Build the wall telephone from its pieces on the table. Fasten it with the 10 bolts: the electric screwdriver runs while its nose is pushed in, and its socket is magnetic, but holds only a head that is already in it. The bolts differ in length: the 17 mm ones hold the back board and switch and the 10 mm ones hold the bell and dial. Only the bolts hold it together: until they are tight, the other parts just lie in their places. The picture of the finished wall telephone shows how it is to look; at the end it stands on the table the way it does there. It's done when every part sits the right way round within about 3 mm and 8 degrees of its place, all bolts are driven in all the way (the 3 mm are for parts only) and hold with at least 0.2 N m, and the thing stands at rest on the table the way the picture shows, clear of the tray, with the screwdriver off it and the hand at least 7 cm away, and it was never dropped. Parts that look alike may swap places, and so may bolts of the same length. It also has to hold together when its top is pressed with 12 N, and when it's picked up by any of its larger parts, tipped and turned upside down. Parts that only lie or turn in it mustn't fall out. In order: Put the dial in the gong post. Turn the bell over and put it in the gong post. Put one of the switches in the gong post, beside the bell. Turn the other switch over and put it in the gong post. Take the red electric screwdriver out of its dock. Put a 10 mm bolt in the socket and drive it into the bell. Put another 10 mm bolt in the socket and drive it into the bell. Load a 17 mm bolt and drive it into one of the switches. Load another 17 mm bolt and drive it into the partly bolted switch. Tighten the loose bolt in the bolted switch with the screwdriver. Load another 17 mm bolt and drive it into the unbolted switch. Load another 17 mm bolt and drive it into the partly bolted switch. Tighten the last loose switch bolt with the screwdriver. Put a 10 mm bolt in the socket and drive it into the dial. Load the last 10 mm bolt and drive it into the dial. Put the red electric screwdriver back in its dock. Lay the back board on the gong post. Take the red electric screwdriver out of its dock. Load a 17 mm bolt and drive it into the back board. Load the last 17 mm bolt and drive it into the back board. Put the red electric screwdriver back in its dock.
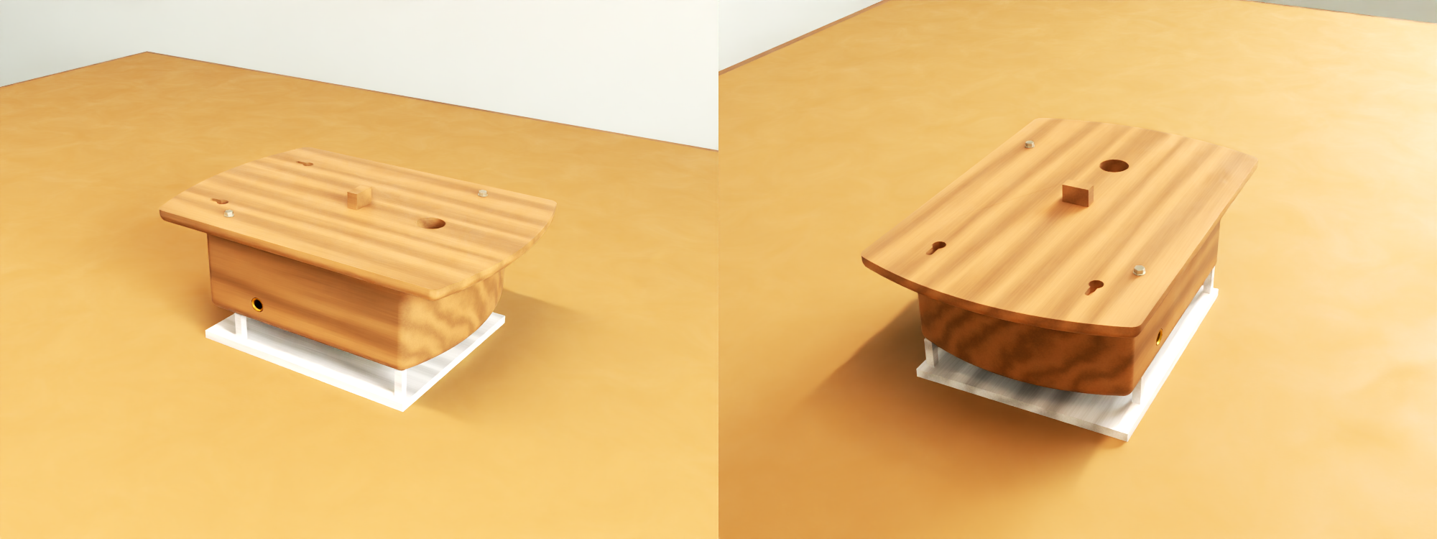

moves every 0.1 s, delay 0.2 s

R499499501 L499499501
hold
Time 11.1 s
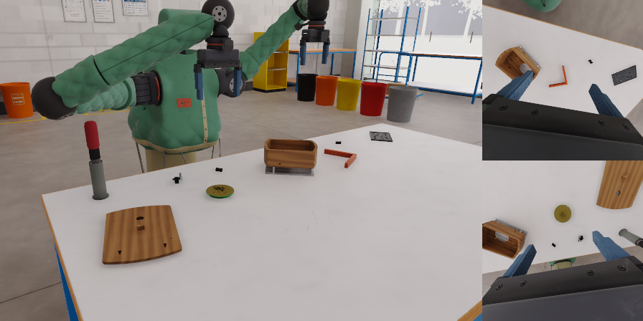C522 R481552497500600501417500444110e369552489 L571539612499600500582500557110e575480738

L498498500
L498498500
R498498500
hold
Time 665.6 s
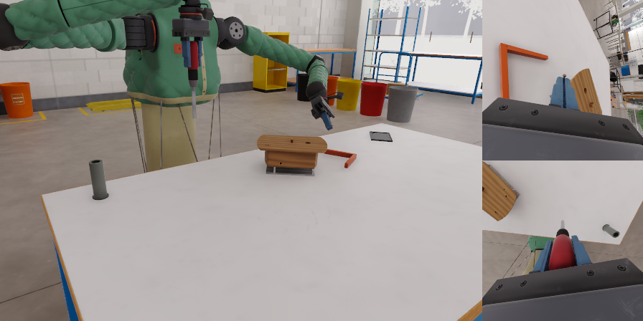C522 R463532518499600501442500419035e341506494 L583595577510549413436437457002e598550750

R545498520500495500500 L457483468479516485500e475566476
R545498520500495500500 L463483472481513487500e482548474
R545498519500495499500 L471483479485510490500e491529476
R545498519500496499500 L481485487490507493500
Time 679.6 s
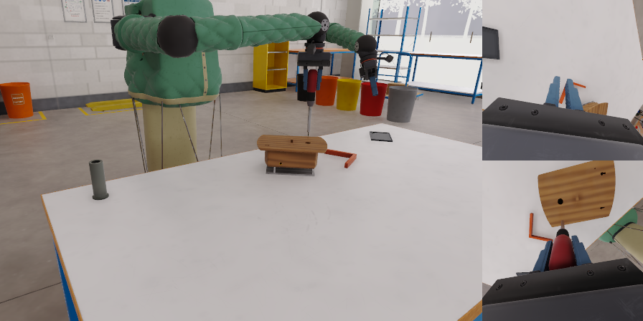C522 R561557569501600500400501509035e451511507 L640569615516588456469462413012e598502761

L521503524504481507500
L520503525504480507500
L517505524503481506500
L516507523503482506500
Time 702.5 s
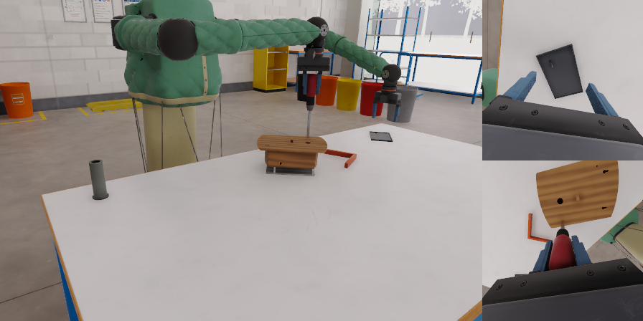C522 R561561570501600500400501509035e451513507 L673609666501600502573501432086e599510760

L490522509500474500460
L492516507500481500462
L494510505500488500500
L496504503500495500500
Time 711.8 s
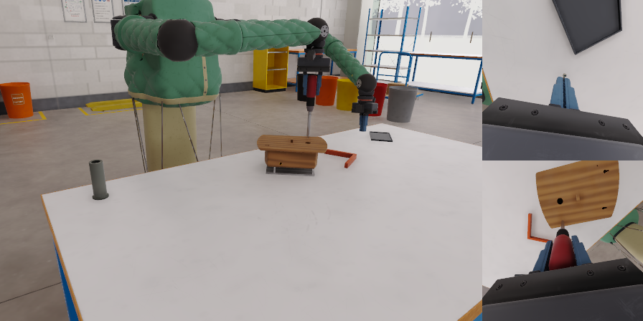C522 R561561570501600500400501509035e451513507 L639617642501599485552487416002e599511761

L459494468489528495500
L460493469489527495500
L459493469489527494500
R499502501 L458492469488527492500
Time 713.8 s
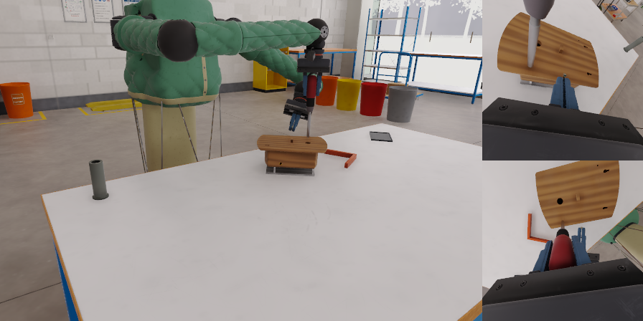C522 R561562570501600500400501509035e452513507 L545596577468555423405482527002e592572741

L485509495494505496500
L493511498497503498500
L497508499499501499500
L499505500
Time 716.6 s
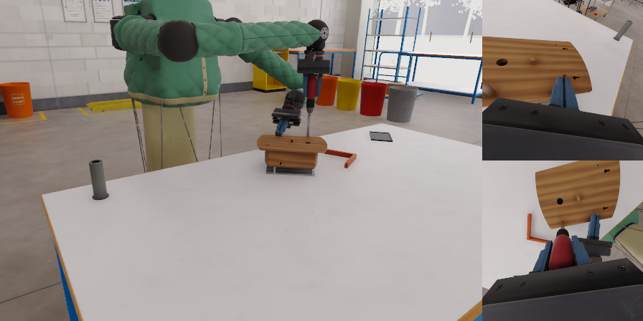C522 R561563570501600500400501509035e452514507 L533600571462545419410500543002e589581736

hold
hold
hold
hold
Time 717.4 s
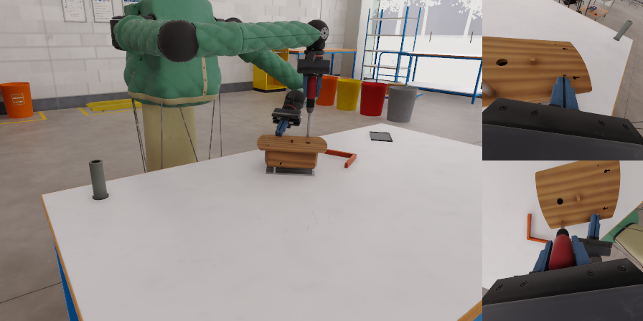C522 R561563570501600500400501508035e452514507 L533600571462545419410500543002e589581736

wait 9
R498500501
R498496500
R499488500
R499477501
R499465501
R498458501
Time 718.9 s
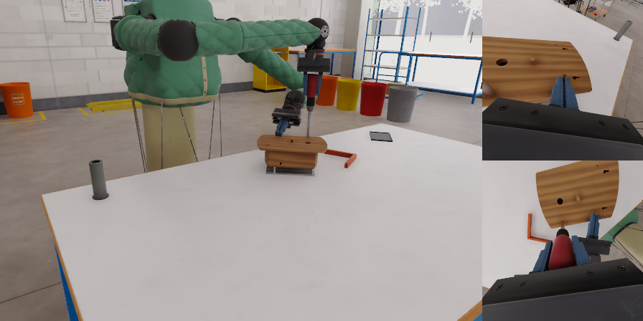C522 R562560569501600500400501509035e452513507 L533600571461545419410500543002e589581736

R497456501 L499499500
R495458501 L499495500
R488463502500501500500 L499490501500499503500
R478472502500502500500 L498485501499499508500
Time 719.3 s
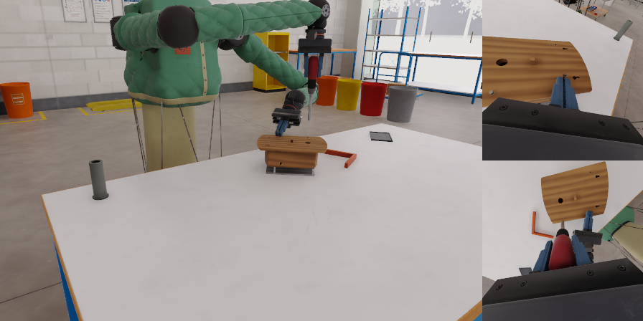C522 R561543570501600500400501509035e452504508 L533600571462545420410500543002e589581736

R467481504500503500500 L496482501497498514500
R458490504500504500500 L495481501495497520500
R455497505501504500500e473501487 L496481502494496524500
R458502505501503500500 L497482502494496526500
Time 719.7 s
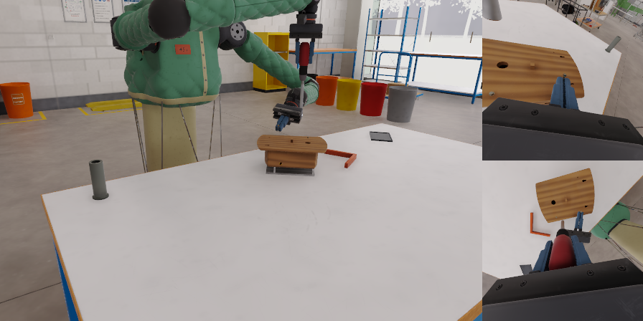C522 R551533571501600500401501512035e447498505 L533594572457536417410487541002e589580737

R467504504500502501500 L498483501495496523500
R479506503500502501500 L499485500496497517500
R489507502 L499487501497498511500
R495505501 L498490501498499506500
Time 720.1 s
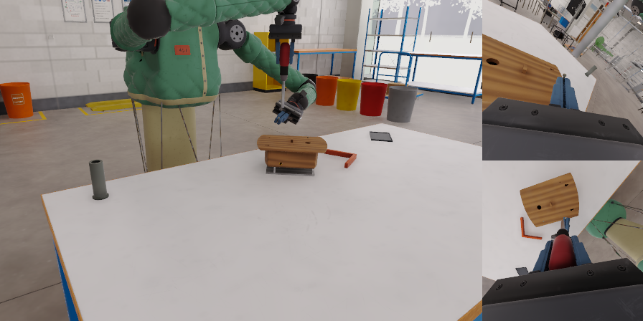C522 R535535572501600500401501516035e435498499 L532587572453514413417459538002e586581742

R497502500 L497493500
R498500500
L498498500
hold
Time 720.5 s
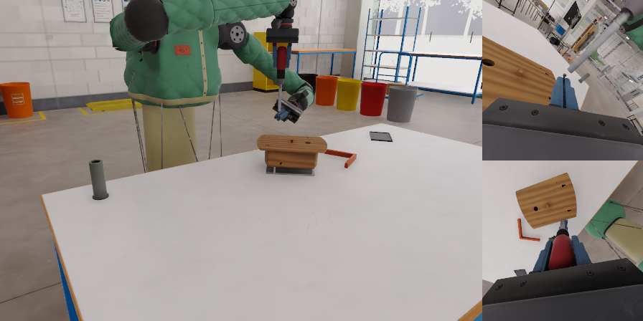C522 R533537572501600500401501517035e433500498 L532583572453507412420454539002e583585744

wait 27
L499497500
L499495500499499500500
L499494500
L498495500499499500500
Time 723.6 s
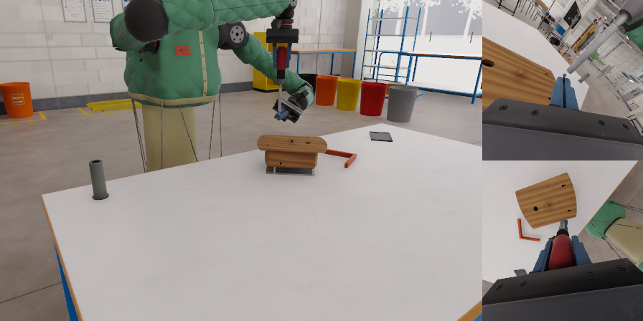C522 R533537573501600500401501517035e433500498 L532583572453507412420454539002e583585744

L498495500
L498495500
L497496501
L497497501
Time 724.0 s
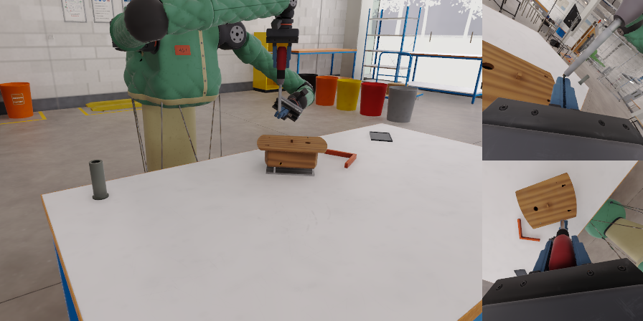C522 R533537573501600500401501517035e433500498 L532581572454506411420455538002e583585744

L497497501498500496500
L498498500495500491500
L500498499493500486500
L501498499491500483500
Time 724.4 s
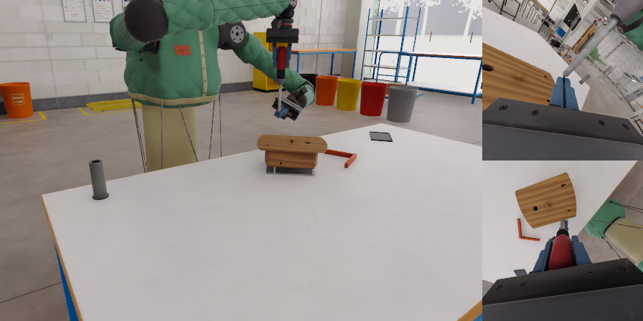C522 R533537573500600501401500517035e433500498 L532581573455507411418459539002e584584744

L501498499491500482500
R498499500500498500500 L501498499491500483500
R498499500500487500500 L500497499493500487500
R498499500499475500500 L500498499495500490500
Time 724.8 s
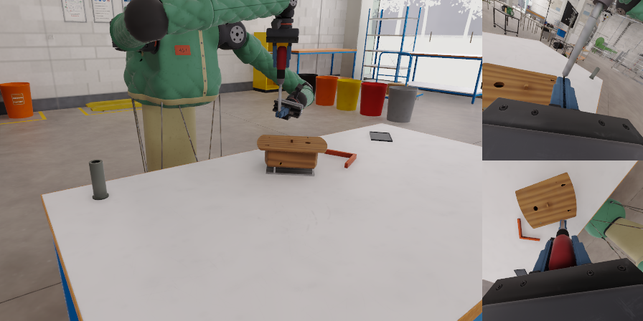C522 R533537573501600501401501516035e433500498 L533581572456507410411486543002e583585744

R499499501499467500500 L499497499497500494500
R499498501500463500500
R499498501500462500500
R499498500500462500500
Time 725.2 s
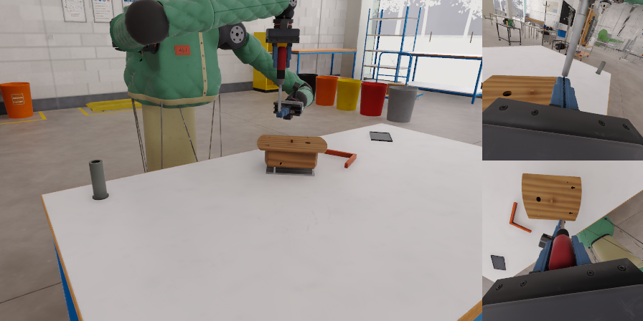C522 R533537572500600500403500476035e434502498 L533581572457507410410500543001e582586744

R498498500500461500500 L498498500
R498498501500461500500
R499498501500465500500e502499501
R499498501500471500500e499482501 Le495504498
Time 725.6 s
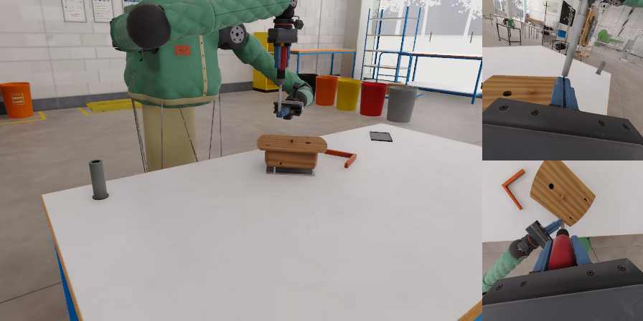C522 R533537572500600501433501426035e434505498 L533581572457507410410500543002e582586744

R498497501500488500500e498481500
R498497501500503500500
R498500500500506500500
hold
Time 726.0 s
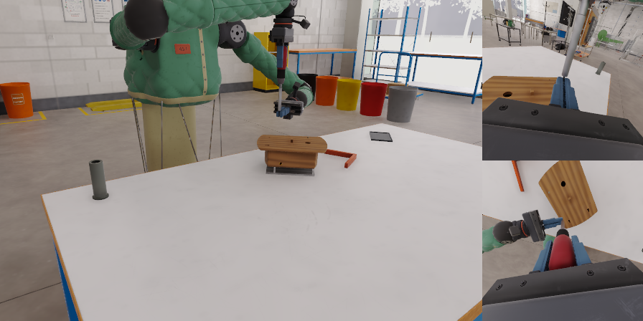C522 R533537572500600500458500409035e433499498 L533581572457507410410500543002e581586744

hold
hold
hold
hold
hold
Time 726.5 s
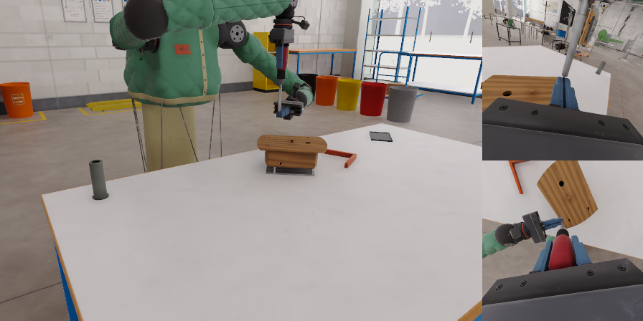C522 R533538571500600501455501411035e433499498 L533581572457507410410500543002e581586744

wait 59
L498498500500500500515
L498499500500500500510
hold
hold
hold
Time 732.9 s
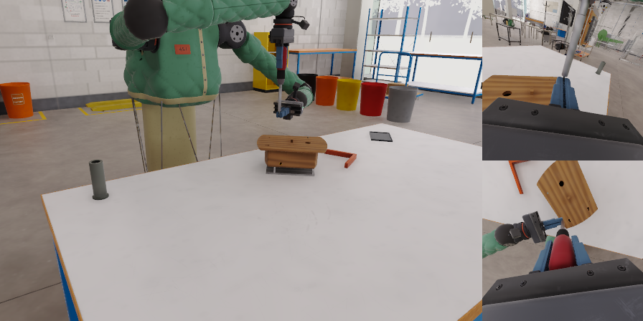C522 R533538571500600501455500411035e433499498 L533581572457507410410499543010e581586744

hold
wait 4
L499498501
L500499503
R498497501 L501501506501501499500
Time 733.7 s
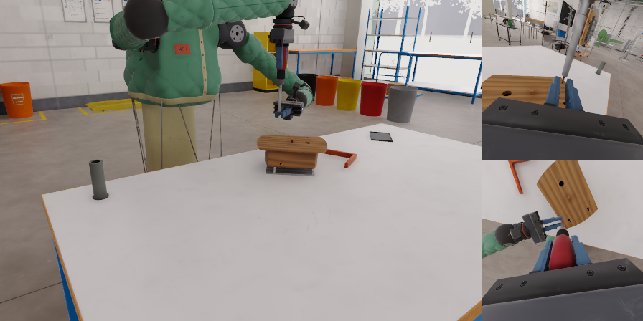C522 R533538571500600501455500411035e433499498 L533581572457507410410499543012e581586744

R498494500 L503504509504503496500
R498493496 L506506511508505494500
R496495489 L507507511512509490500
R494499481 L507508509516511488500
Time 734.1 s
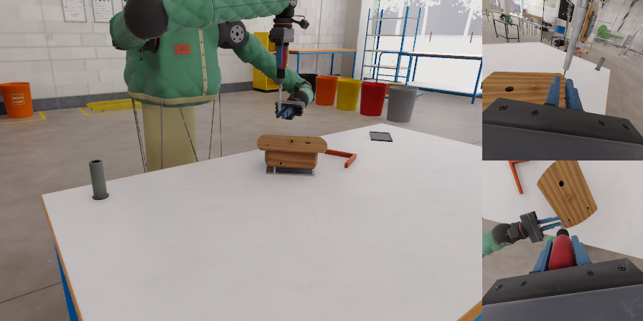C522 R533537571500600501455500411035e433499498 L535583575454512412411501546012e582584746

R491505470 L508507507519513485500
R489511464 L508506506520513485500
R489516460 L508504506519512486500
R489518460 L506503505515510489500
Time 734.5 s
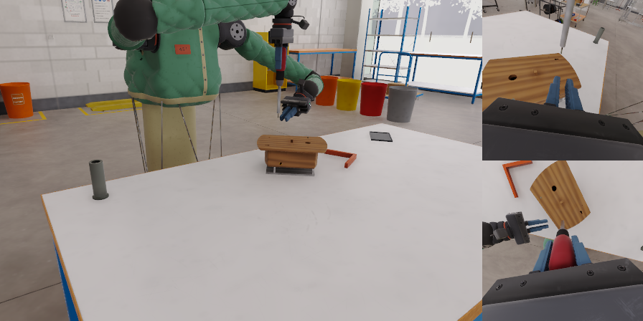C522 R531538561500600501455500411035e427500496 L539587579446542427421503561012e592570743

R490519463 L504502504510507493500
R492519470 L502500503505504496500
R494518480 L500499502502502498500
R496516487
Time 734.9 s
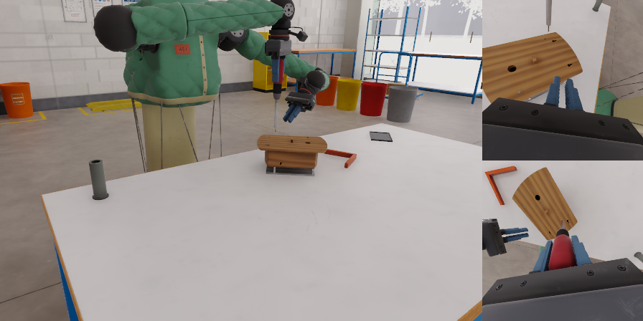C522 R528548544500600501455501411035e415506492 L542589580445562444429500570012e598566734

R498513495e500508500
R499509499
R499505499
R498501500
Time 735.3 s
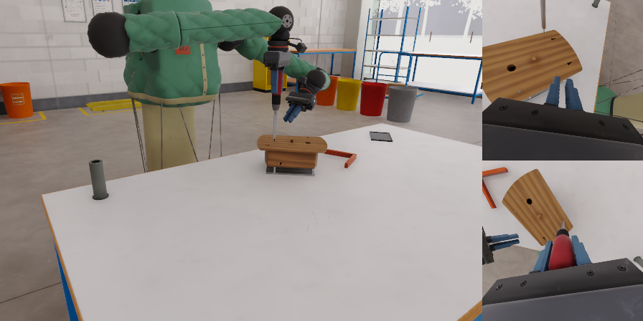C522 R527555539500600501455500411035e411510491 L542589581445563446430500571012e599565733

hold
R498498501
hold
hold
hold
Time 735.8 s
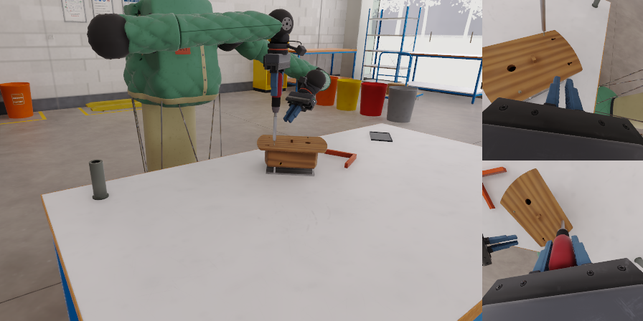C522 R527557539500600501455500411035e411511491 L542589580445563446430500571012e599565733

hold
hold
hold
hold
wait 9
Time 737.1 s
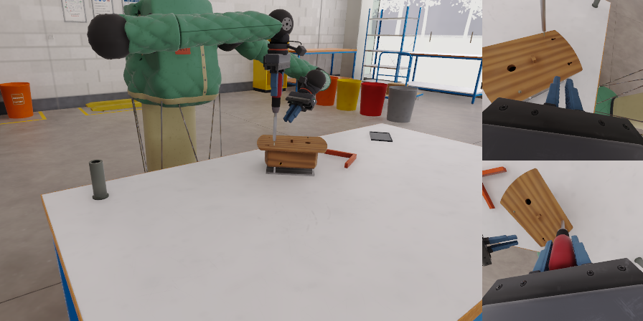C522 R527557539500600501455500411035e411511491 L542589581445563446430500571012e599565733

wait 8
R498498500
R498499500
R498501500
R498501501
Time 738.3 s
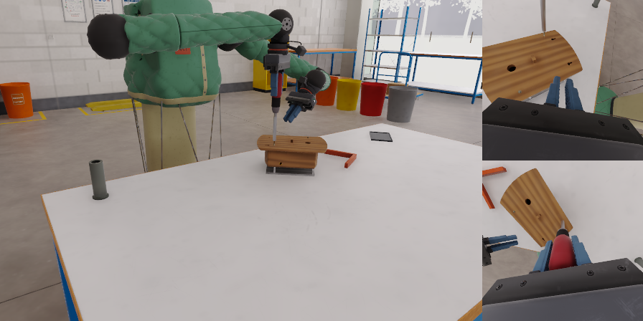C522 R527557539500600501455500411035e411511491 L542589581445563446430500571012e599565733

R498501501
R499500501
hold
R498498500
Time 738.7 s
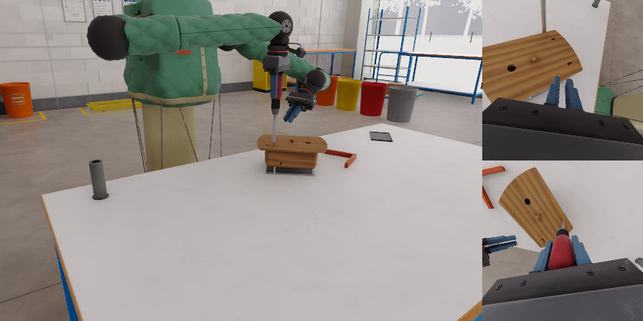C522 R526558539500600501455500411035e411512491 L542589580445563446430500571012e599565733

R498498500
hold
hold
hold
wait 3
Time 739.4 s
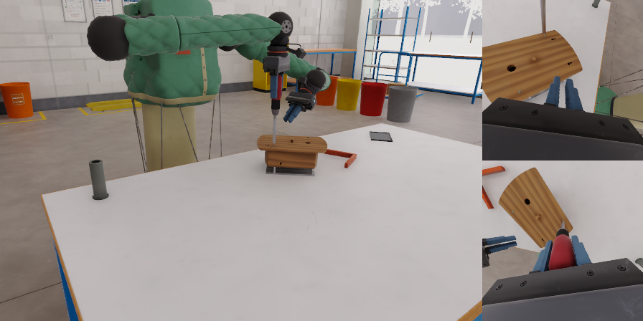C522 R527559539500600501455500411035e411512491 L542589581445563446430500571012e599565733

hold
hold
hold
hold
hold
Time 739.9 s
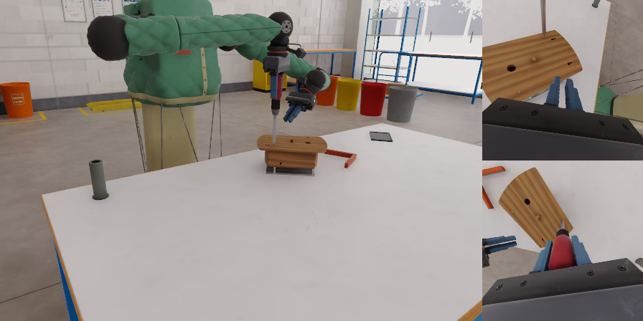C522 R527559539500600501455500411035e411512491 L542589581445563446430500571012e599565733

hold
hold
hold
hold
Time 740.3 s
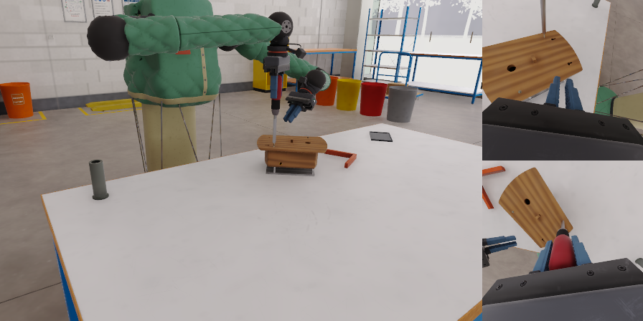C522 R526559539500600501455500411035e411512491 L542589580445563446430500571012e599565733

hold
hold
R498500501
R498501501
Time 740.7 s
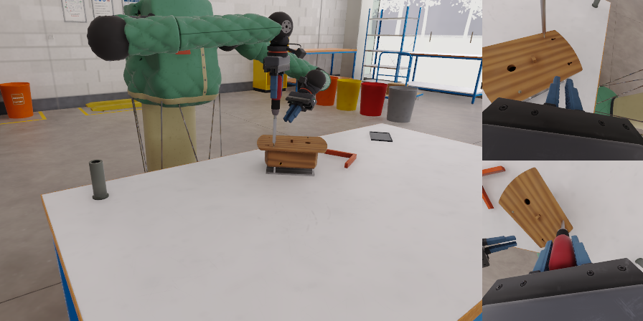C522 R527559539500600501455500411035e411512491 L542589580445563446430500571012e599565733

R499502500
R499502500
R499501500
R498500500
